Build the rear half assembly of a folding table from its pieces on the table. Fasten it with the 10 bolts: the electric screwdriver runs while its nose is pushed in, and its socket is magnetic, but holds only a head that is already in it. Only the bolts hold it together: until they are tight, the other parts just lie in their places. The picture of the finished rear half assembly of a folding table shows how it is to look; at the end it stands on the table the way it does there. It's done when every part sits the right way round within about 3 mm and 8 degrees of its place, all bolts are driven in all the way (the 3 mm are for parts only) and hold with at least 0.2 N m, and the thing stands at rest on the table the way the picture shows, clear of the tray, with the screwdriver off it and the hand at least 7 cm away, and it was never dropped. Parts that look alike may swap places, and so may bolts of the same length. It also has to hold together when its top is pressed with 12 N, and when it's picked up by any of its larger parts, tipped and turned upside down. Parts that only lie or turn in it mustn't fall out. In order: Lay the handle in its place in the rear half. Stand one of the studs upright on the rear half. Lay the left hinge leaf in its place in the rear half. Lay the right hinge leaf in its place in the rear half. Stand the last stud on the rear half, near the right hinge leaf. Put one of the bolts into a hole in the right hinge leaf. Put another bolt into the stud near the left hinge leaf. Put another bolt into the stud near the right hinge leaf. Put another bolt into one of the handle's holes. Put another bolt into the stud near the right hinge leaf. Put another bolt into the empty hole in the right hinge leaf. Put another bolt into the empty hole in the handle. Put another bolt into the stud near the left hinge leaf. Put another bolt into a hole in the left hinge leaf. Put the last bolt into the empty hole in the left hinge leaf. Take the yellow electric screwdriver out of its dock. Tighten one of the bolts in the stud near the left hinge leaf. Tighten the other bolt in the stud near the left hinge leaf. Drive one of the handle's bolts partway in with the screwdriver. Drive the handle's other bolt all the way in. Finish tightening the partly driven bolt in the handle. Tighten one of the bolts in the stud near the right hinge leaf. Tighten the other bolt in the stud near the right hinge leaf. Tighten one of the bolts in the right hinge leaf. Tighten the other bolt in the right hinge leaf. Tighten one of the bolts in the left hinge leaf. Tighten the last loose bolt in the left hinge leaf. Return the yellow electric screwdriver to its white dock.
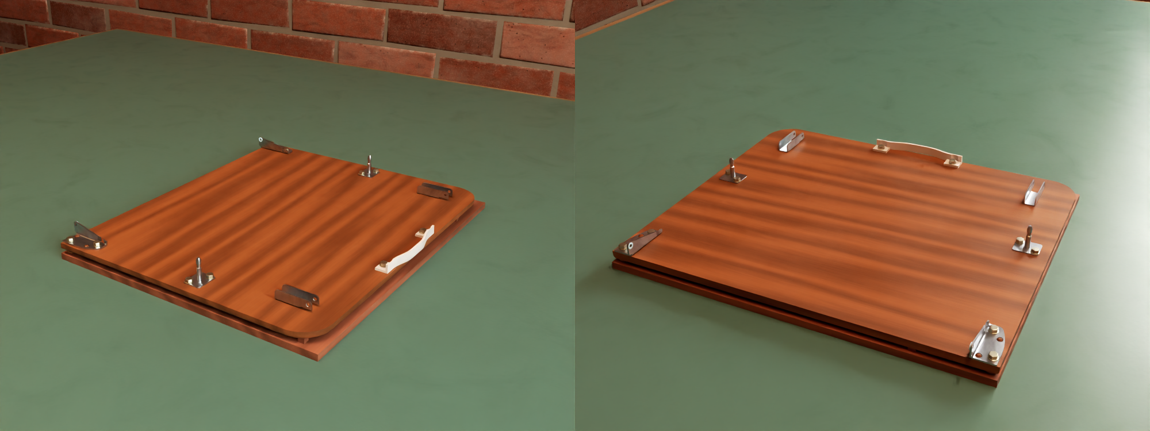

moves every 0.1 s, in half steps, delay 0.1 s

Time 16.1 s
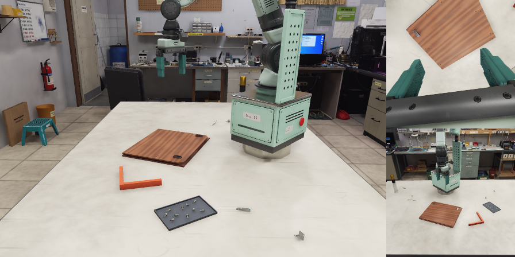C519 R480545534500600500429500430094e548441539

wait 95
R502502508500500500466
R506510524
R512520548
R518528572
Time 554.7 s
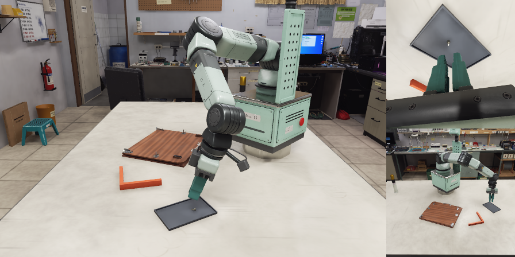C519 R501609425466594503492500400013e507508490

R500500500
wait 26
R500502500502502504500
R500504500501504511500
R500508500501506520500
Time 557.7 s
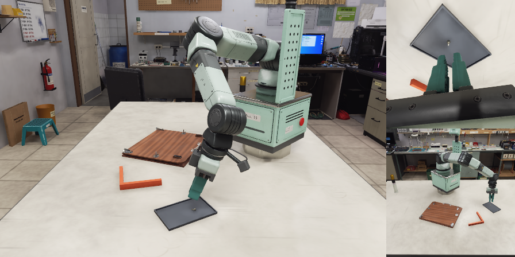C519 R501609425465594503491500400013e508509489

R498512501503510528500
R498514501504512534500e535518452
R498512501505512536500
R498512501507512535500
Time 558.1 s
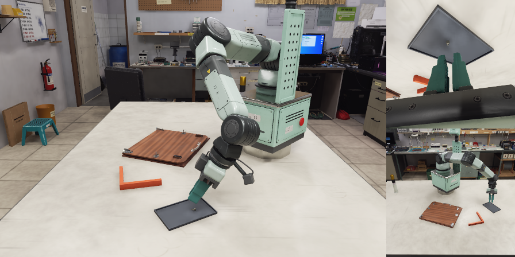C519 R501612425448585508484500401013e513510481

R501514502507512535500
R501512502507510530500
R501508502507510526500
R498508501505508522500
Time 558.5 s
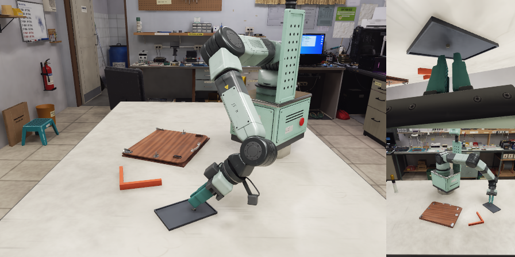C519 R501614425430570517476500403013e523517471

R501510502504504516500
R501512502503502510500
R500516500
R500514500
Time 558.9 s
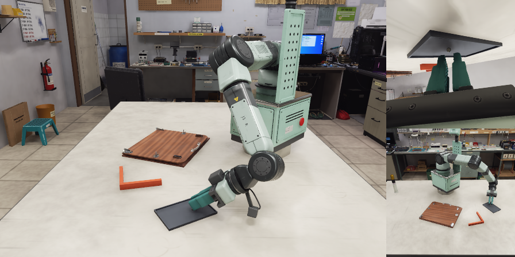C519 R501616425423560523472500404013e528522466

hold
R500502500
hold
hold
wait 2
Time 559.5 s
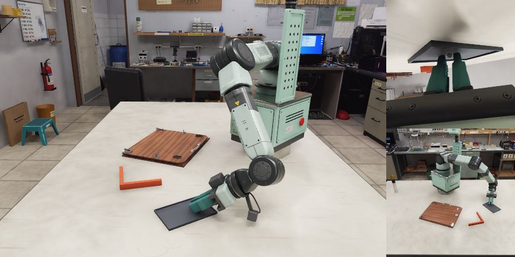C519 R501618425423560523472500404013e528524465

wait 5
R500500500500502500497
hold
R500500500500500500508
R500500500500498500497
R500500500500500500497
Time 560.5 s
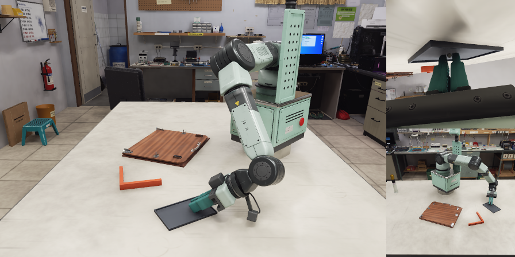C519 R501618425423560523471500404011e528524465

hold
hold
hold
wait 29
R500494500
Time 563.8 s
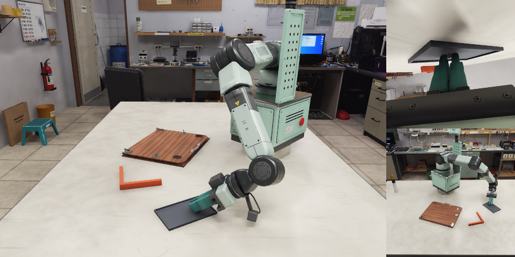C519 R501618425423560523471500404007e528524465

R500480500498500496500
R498472501496500488500
R498474501495500478500
R498482501493500470500e455466542
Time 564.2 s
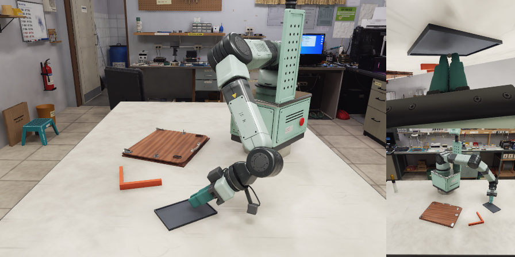C519 R501614426427564522471500404007e526520467

R496484502491500466500
R497482506488502465500
R495480512488504465500
R493480524488506465500
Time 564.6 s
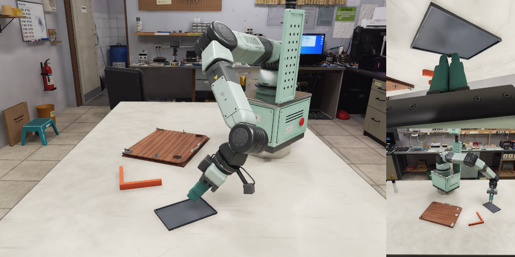C519 R500610427445582517471500404007e517512477

R490482544489512467500
R485482565490518473500
R482486585493524479500e452476589
R478490595494526485500
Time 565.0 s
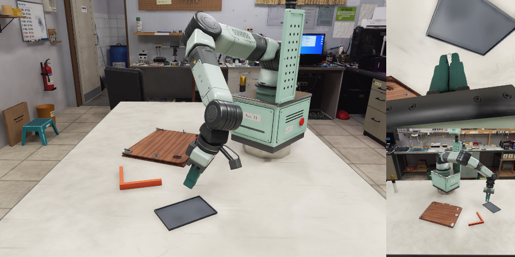C519 R498607435463592514463500407007e506506492

R477492601493528488500
R479492600493528488500e470476597
R479492597493528488500
R477492601493528488500
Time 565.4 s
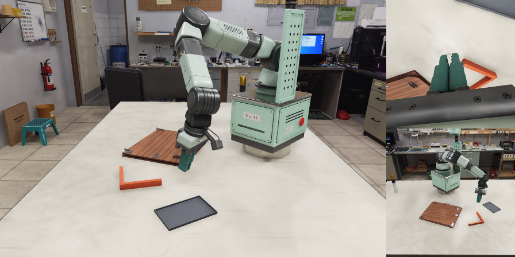C519 R493605459478596515443500418007e498500513

R478494598492528489500
R478496598490528490500e491486607
R478498598490528490500
R476498599490528490500
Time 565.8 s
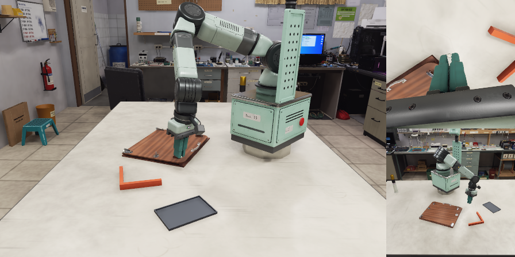C519 R488603481488599512427500431007e496495535

R477498596490528490500e513492604
R475500597489528492500
R477502596489528492500
R476502595489528492500e529502600
